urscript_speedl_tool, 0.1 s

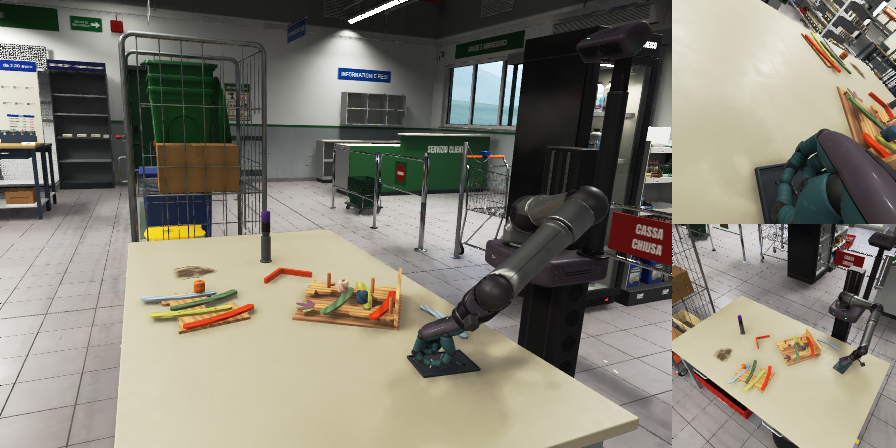R 240 562 996, -3 100 1, -91 -3 42, 0, tips 18 40 106, 19 53 108, 7 44 64, -10 43 57, -22 41 52. Base. Camera 573, 1 22 98, 100 -3 0

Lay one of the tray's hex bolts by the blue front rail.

speedl(in_tool([-0.007, -0.003, -0.017, 0.00, 0.00, 0.00]), a=5)
rq_move(255)
set_thumb([0.000, 0.000, 0.000])
set_index([0.000, 0.000, 0.000])
set_middle([0.000, 0.000, 0.000])
set_ring([0.000, 0.000, 0.000])
set_little([0.000, 0.000, 0.000])
set_base([0.000, 0.000, 0.00])
